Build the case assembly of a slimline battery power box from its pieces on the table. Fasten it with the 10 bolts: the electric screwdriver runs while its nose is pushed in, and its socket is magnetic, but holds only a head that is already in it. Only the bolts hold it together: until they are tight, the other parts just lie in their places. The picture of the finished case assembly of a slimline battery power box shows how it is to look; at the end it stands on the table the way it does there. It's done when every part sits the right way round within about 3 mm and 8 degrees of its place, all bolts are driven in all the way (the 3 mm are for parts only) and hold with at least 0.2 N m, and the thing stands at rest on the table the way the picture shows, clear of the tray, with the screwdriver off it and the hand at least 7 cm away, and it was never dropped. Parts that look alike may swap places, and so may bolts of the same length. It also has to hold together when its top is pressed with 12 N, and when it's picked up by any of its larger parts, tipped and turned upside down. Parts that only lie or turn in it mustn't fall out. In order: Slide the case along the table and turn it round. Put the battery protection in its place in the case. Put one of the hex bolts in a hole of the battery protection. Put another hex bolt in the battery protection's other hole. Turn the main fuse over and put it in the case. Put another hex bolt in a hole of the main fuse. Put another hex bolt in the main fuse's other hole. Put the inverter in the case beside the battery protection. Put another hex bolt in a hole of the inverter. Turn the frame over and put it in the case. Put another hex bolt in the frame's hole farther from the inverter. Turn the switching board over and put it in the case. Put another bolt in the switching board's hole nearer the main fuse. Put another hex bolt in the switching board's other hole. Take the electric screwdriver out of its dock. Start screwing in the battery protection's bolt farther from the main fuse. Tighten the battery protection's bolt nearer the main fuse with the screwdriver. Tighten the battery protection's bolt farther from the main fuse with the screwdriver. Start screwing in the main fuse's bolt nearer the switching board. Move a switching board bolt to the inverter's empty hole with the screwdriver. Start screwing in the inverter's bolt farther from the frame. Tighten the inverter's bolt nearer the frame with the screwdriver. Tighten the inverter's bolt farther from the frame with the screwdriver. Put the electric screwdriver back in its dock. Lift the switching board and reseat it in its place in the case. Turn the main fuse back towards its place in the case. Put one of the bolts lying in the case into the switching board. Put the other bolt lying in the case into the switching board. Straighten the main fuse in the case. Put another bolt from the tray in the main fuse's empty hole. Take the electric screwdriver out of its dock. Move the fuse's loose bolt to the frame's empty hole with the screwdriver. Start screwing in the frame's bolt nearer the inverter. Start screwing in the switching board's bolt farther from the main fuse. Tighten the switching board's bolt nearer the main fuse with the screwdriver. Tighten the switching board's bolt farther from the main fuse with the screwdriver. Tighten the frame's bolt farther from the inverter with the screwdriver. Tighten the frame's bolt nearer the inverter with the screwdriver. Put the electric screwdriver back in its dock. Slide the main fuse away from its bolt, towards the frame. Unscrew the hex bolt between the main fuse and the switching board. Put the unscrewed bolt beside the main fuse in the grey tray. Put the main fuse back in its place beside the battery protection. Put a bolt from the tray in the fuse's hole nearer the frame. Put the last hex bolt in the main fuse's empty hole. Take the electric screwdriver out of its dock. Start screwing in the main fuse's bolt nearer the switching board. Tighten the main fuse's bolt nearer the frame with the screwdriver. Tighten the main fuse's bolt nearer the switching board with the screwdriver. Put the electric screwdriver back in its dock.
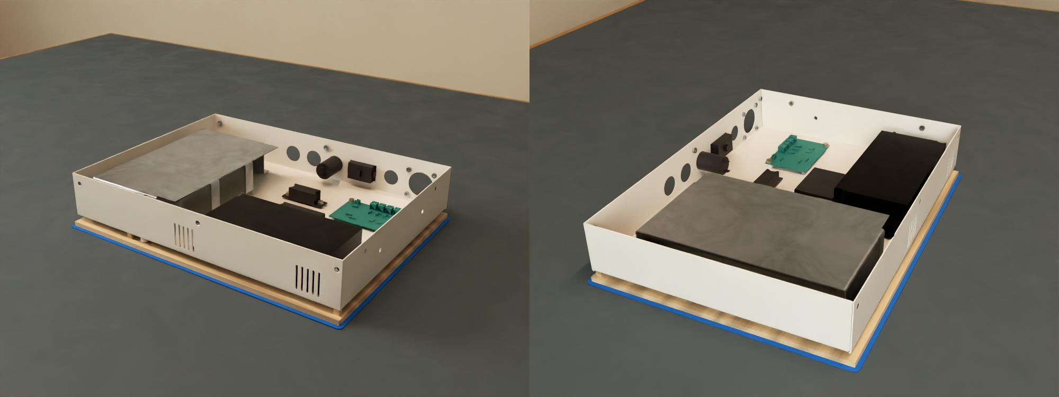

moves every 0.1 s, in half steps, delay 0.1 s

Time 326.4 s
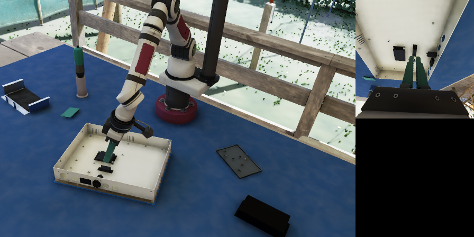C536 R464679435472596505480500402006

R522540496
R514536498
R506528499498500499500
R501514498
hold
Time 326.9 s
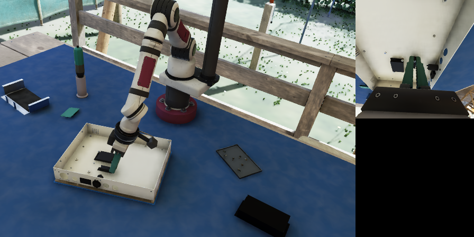C536 R468688434475597505481500402006

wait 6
R500502500
R502504501
R502504501
R502504501
R500504500
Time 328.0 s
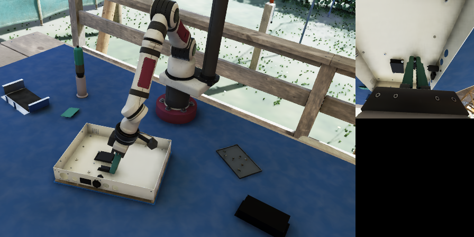C536 R468689434475597504481499402006

R500504500
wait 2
R499504502
R499506502
R500500500
hold
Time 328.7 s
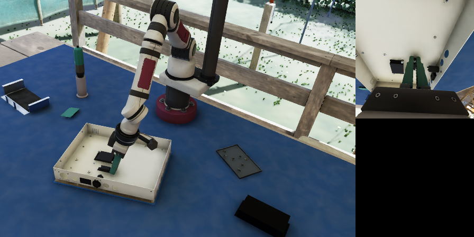C536 R468689434475597504481499402006

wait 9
R499498502
hold
hold
R498502499
R498506499
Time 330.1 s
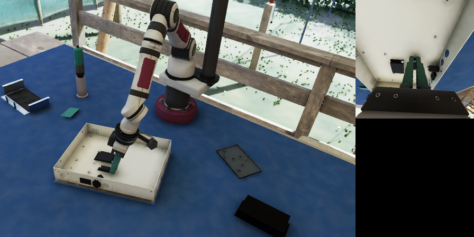C536 R468689435475597504481499402006

hold
hold
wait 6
R500502500
R502504501
R502504501
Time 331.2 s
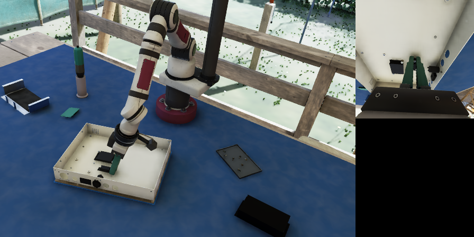C536 R468690434475597504481499402006

R500504500
hold
R500506500
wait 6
R500504500
R498504499
hold
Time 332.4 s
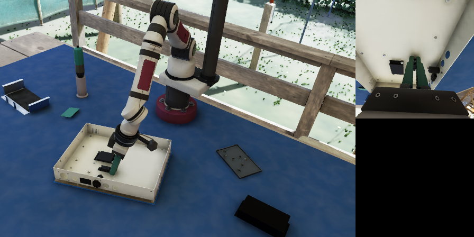C536 R468690434474597505481499402006

hold
hold
hold
hold
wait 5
R502502501
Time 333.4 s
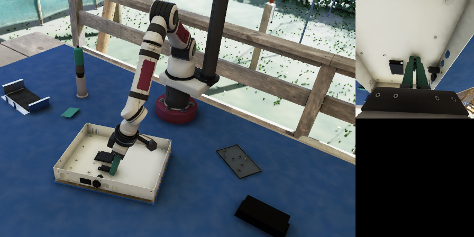C536 R468690434475597505480500402006

R502500501
hold
hold
R500500500501500498514
R500500500500500500504
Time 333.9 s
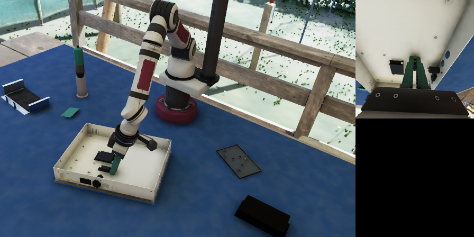C536 R468690434475597505481500402006

R500500500500500500500
hold
hold
hold
hold
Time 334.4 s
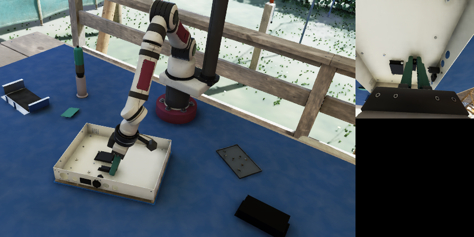C536 R468690434475597505481500402010

hold
hold
hold
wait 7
R503494500
R506480499
